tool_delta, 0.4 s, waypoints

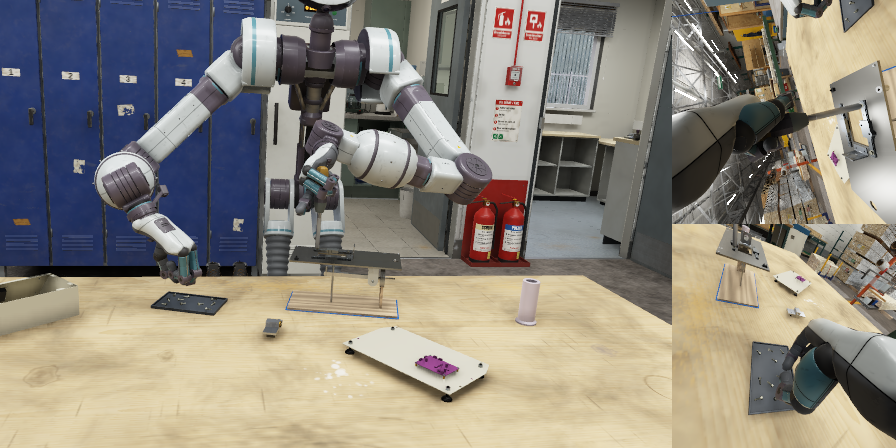R -327 483 1297, 6 99 11, 83 1 -55, 0, tips 24 46 133, 27 71 135, 8 54 93. L 29 270 1340, 62 42 -66, 71 5 70, 0, tips 84 -118 98, 31 -42 88, 8 -45 69. Base. Camera 532, 2 24 97, 100 -6 0

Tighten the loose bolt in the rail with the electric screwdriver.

R501501500t500500500i500500500m500500500 L505500503501500499500t499500501i500499494m500496499
